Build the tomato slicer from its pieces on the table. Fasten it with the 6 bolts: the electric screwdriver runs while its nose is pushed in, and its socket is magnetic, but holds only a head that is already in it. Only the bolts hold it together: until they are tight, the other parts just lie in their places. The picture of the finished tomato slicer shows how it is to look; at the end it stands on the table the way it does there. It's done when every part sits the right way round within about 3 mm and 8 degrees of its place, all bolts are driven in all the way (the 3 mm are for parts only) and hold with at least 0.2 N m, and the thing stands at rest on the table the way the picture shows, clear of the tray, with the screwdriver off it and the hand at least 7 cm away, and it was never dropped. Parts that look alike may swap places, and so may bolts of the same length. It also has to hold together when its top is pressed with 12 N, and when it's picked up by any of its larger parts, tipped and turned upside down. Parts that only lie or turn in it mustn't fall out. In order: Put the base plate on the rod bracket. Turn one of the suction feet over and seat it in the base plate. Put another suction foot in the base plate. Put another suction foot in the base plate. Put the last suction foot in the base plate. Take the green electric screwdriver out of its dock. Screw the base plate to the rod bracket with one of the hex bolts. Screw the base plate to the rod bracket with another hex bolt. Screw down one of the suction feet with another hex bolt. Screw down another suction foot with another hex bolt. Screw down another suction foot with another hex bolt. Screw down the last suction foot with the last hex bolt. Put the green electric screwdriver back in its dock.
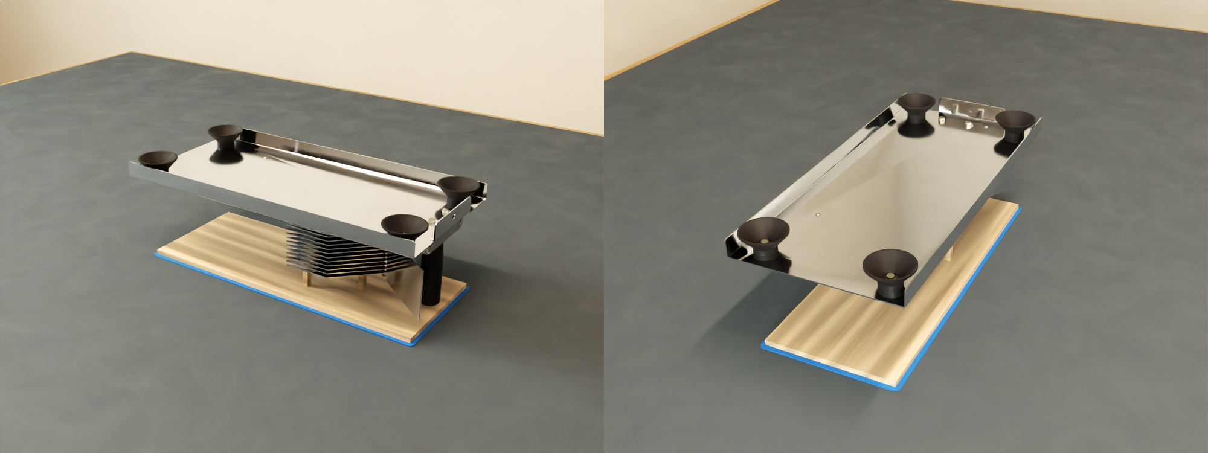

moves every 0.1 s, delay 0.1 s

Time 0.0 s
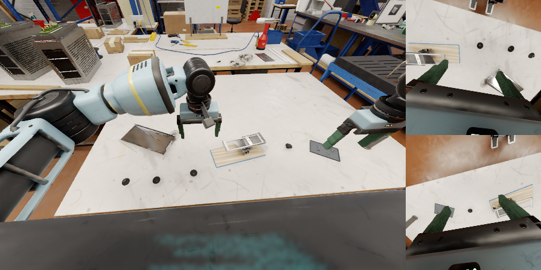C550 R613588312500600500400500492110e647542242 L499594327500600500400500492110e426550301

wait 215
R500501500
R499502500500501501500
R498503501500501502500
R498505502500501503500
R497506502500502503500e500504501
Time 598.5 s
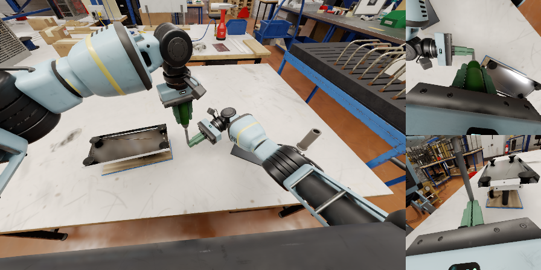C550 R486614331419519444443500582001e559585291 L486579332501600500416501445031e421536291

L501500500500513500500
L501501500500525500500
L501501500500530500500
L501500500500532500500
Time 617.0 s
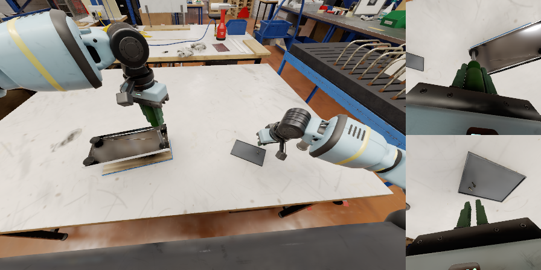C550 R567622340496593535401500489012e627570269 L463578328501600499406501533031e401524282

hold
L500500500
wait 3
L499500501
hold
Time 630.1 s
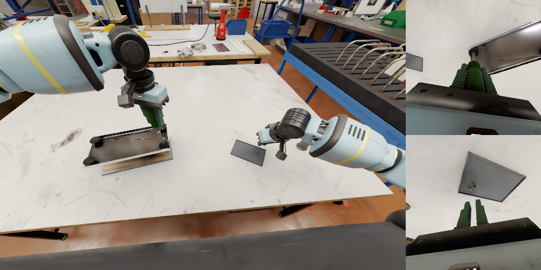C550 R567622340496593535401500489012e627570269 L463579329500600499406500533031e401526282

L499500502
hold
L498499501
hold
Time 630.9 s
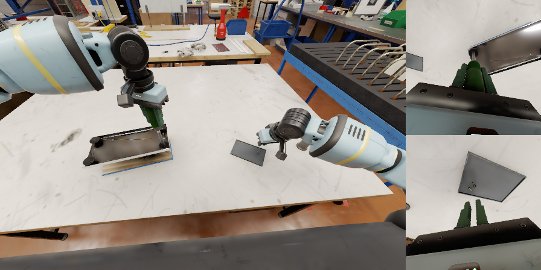C550 R567622340496593535401500489012e627570269 L462579329501600499406501533031e401526282

L501500500
L501500501
hold
hold
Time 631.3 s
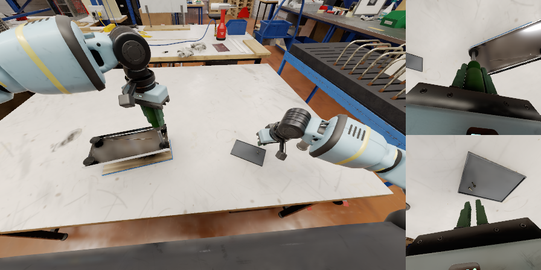C550 R567622340496593535401500489012e627570269 L463579329500600499406500533031e401526283

L499500500
L499500499
hold
hold
hold
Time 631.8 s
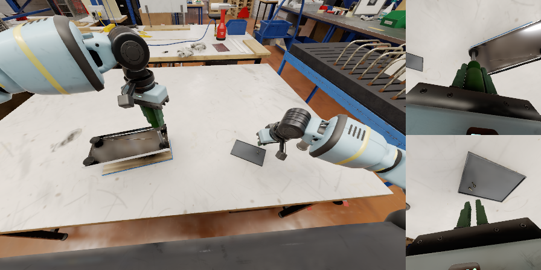C550 R567622340496593535401500489012e627570269 L462579329501600500406501533031e401526282

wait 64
L499501500
L499502500
L499504500
hold
L500503500
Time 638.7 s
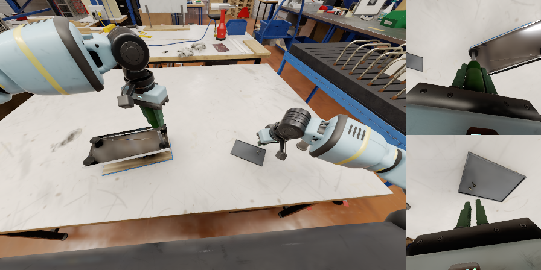C550 R567622340496593535401500489012e627570269 L462580329501600500406501533031e400526282

hold
hold
L499503500e499507501
L499504500
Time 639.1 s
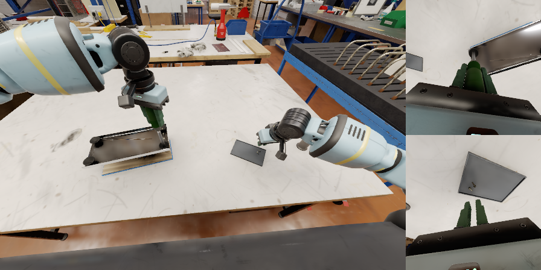C550 R567622340496593535401500489012e627570269 L462580329501600500406501533031e401526282

L499505500
hold
L500505500
hold
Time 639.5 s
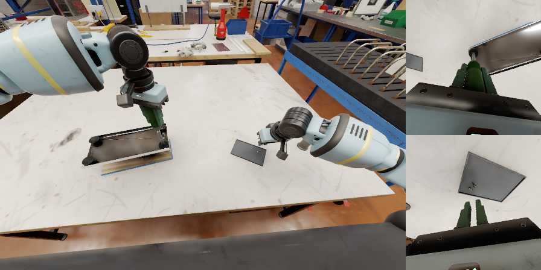C550 R567621340496593535401500489012e627570269 L462579329501600500406501533031e400527282

L500505500
hold
hold
L499505500
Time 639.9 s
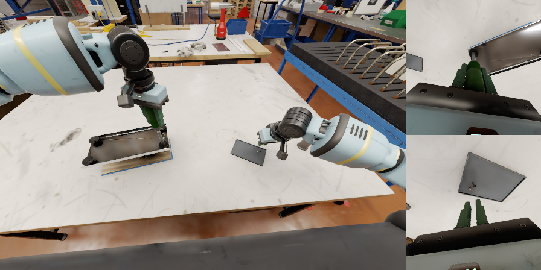C550 R567621340496593535401500489012e627570269 L462579329501600500406501533031e400527282

hold
hold
L500505500
hold
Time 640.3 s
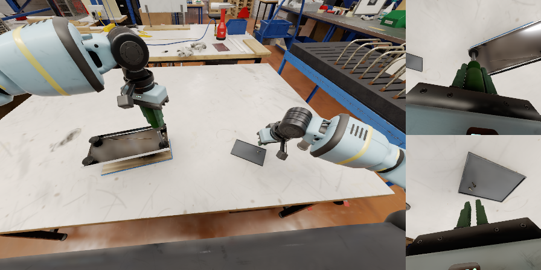C550 R567621340496593535401500489012e627570269 L462579329501600500406501533031e400527282

hold
L499505500
hold
hold
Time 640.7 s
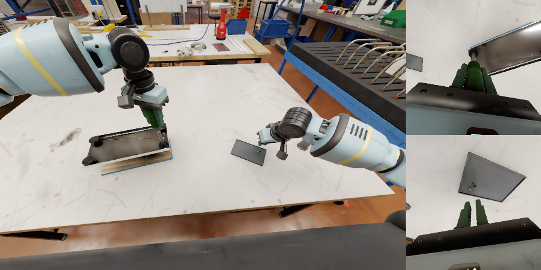C550 R567621340496593535401500489012e627570269 L462580329501600500406501533031e400527282

L500505500
hold
hold
L499505500
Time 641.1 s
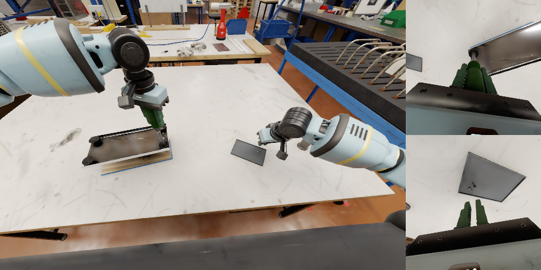C550 R567621340496593535401500489012e627570269 L462580329501600500406501533031e400527283

hold
hold
L500505500
hold
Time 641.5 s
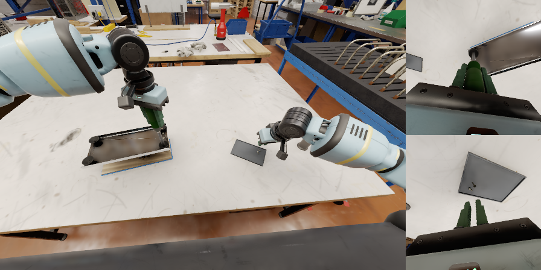C550 R567621340496593535401500489012e627570269 L462580329501600500406501533031e400527282

hold
hold
L499505500
hold
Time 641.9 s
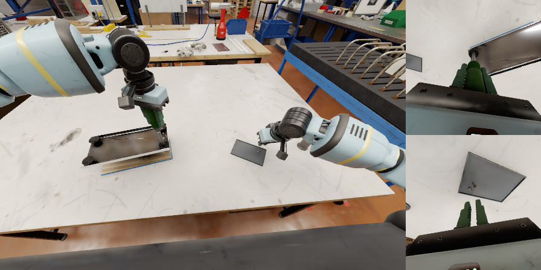C550 R567621340496593535401500489012e627570269 L462580329501600500406501533031e400527283

hold
L500505500
hold
hold
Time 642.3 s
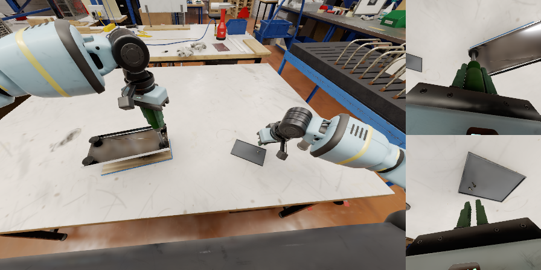C550 R567621340496593535401500489012e627570269 L462580329501600500405501532030e400528283

hold
L499505500
hold
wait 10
R500501501
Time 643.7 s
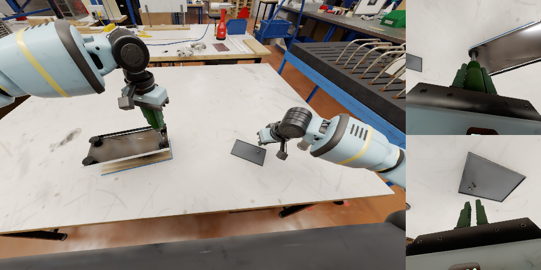C550 R567621340496593535401500489012e627570269 L462580329501600500406501533031e400528283

R499504501500498500500
R499509501500495500500
R500514501500492500500
R501518500500491500500
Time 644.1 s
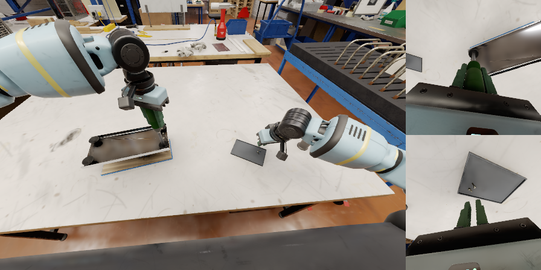C550 R567623340495593535401500485012e627570269 L462580329501600500406501533031e400528283

R500520500500491500500
R499516500500493500500e499501498
R499511500500496500500
R500506500
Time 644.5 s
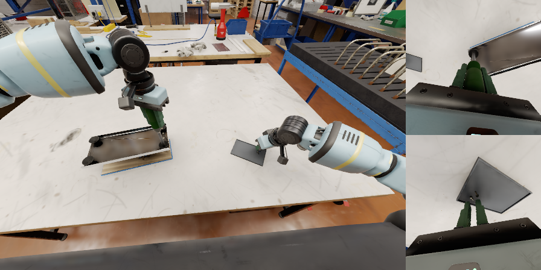C550 R567631340490593534404500473012e627572267 L462581329501600500406501533031e400528283

R500505500 L500506500
L500506500
hold
R500501501500500500488
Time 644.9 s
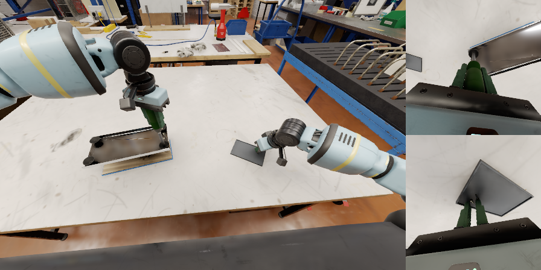C550 R567633340490593534404500471012e627573267 L462581329501600500406501533031e400528283

hold
hold
hold
hold
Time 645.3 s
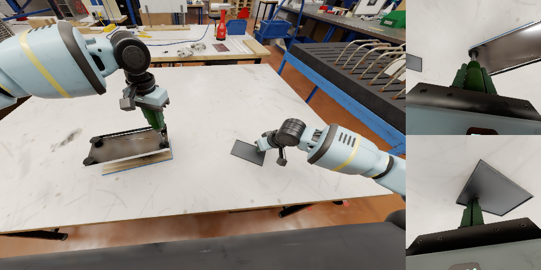C550 R567633340490593534404500471002e627573267 L462581329501600500406501533031e400528283

hold
hold
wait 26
R500500501 L499505500
R500497501 L500503500
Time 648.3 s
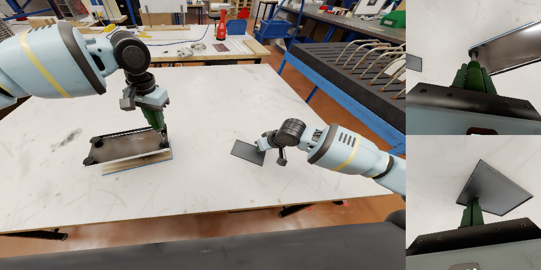C550 R567633340490593534404500471002e627573267 L462581329501600500406501533031e400528283

R497491500498501500500 L500499500
R493486499497502501500 L500493500
R484484496493505502500 L503487498
R473484492489508504500 L507478494
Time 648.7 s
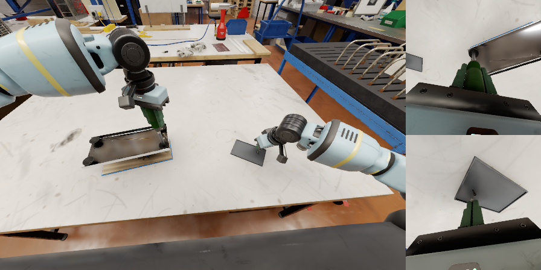C550 R563628339489595529403497475002e626572270 L463578328501600499406501533031e401527282

R465488488485511506500 L515477486
R459494485482514506500 L522483478
R456495484480515507500e469506524 L526489474
R456493483479515507500 L525496474
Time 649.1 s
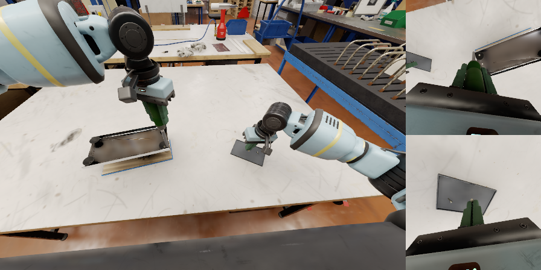C550 R548624334485598510401486494002e617574277 L470571322500600500406500533031e403523283

R456492484480515507500 L520498479
R455494485480515507500 L512498486
R455494486480515507500 L505498493
R456493487480515507500 L501499498
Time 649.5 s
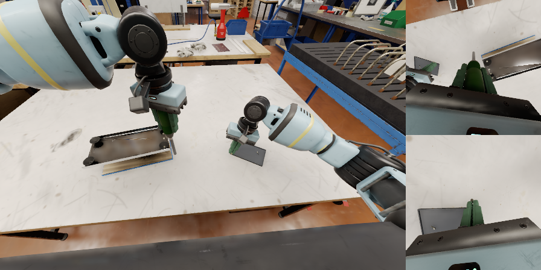C550 R529621328474595484405478523002e604578285 L477571314500600500406500533031e406522284

R456494487480515508500
R454495487480516508500e473509506
R455494488481515507500
R456492490481515507500
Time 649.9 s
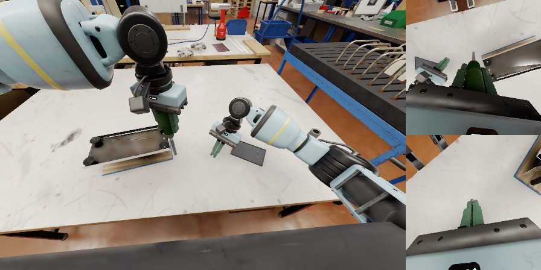C550 R509619322458583464417480551002e590582289 L478570313500600499406501533031e406522284

R456492489480515507500
R455493487480515507500
R456493487482515507500
R460493489484513506500
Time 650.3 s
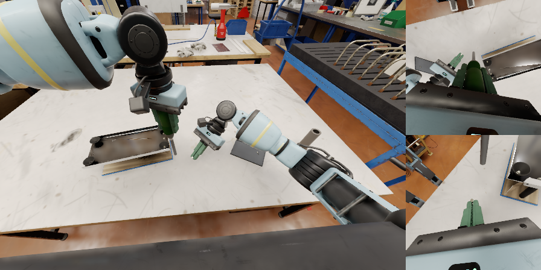C550 R487615316438563453435493575002e576589288 L478571314500600499406501533031e406522284

R470494493488510505500
R480498496492507504500
R490500498496503502500
hold
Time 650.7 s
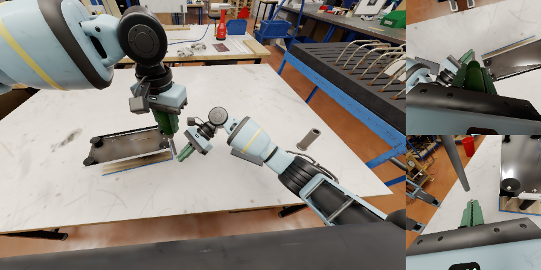C550 R478614314430553452443500582002e572592287 L478571314500600499406501533031e406522284

R500500500500500500500
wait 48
L501501499
L501503499
L500506500
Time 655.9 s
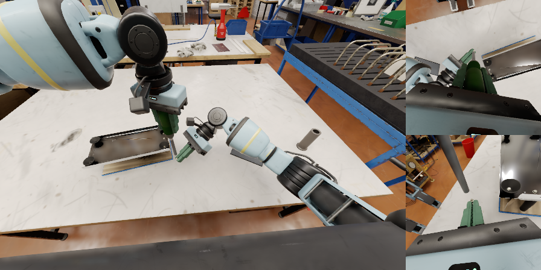C550 R477614313430553452443500582002e571592287 L478571313500600499406501533031e406522284

L499510500
L499512500
L499512500
L499510500
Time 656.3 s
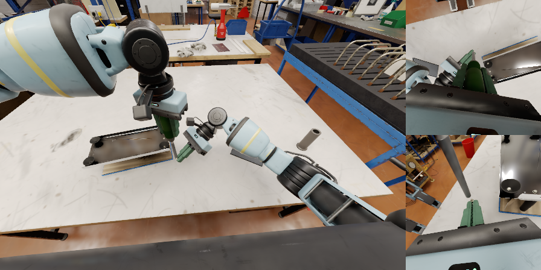C550 R477614313430553452443500582002e571592287 L477575313500600499406501533031e406524284

R500499500 L500506500e499500500
L500503500
L500501500
L500502500
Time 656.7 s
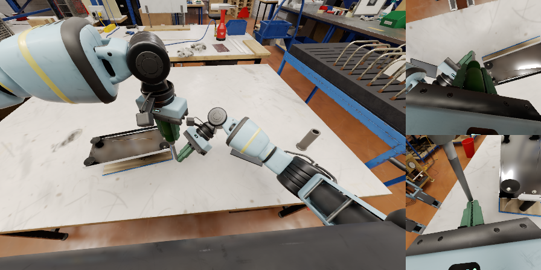C550 R477614314430553452443500582002e571592287 L477579314500600500406501533031e406526285

hold
hold
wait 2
L499501501500499500500
L499501501500496500500
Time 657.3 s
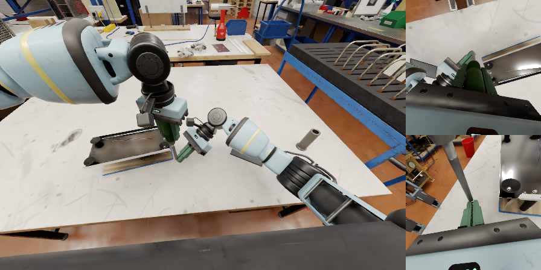C550 R477615314430553452443500582002e571593287 L477579314500600499406501533031e406526285

L499500501501489500500
L499500501501481500500
L499501500500479500500
L499501500500481500500
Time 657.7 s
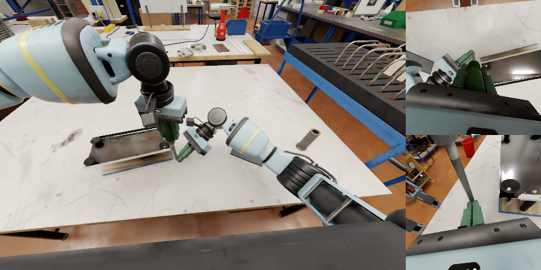C550 R477615314430553452443500582002e571593287 L477579314500600500401500517031e405526285

L499500500500484500500
L499499499500484500500
L499500499500480500500
L500501498500475500500
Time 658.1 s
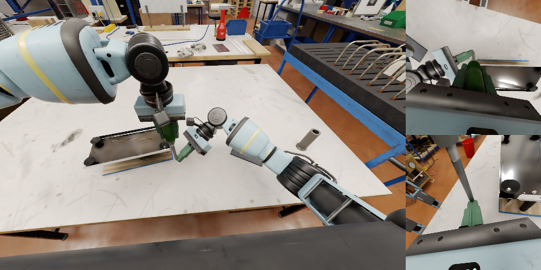C550 R477614314430553452443500582000e571592287 L476579314501600500401501489031e405525284

L500501498500470500500
L501501499500469500500
L501501500499472500500
L500501500500479500500
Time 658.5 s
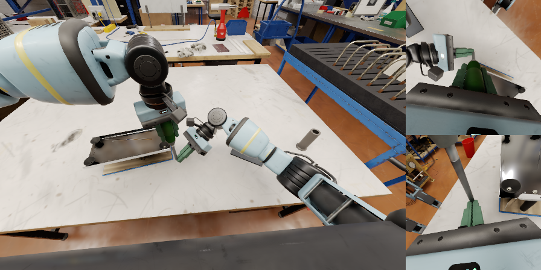C550 R477615314430553452443500582000e571593287 L476580314500600500414500449030e405525284

L500500499500485499500
L499500500500487499500
L500501500500494500500
L501501500500507500500
